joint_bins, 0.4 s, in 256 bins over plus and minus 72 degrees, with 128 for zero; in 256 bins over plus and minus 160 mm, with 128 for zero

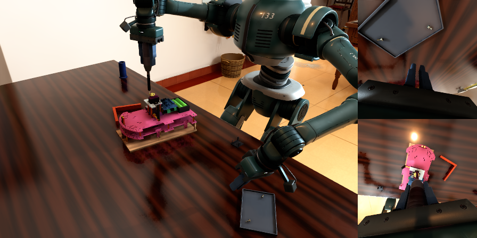R joints 101 27 -85 80 -82 101 34, 520 -129 302, 0 0 -100, 34 -94 0, 31. L joints 62 61 -77 79 -76 56 90, 533 334 64, 24 -44 -87, 95 -6 30, 10. Torso joints 376. Base. Camera 1024 696 634, -53 -68 -51, -79 62 0

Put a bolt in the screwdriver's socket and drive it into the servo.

128 128 128 128 128 128 128 1 137 119 122 109 118 139 179 23 128 128 128 128
